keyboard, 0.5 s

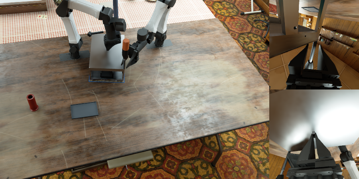R -62 1175 1259, 21 98 0, -3 1 100, 7. L 48 1169 1119, -57 11 -82, 82 1 -57, 34. Camera 2071, 7 78 63, 100 -9 0

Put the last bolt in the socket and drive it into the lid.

R> x7 L> x1
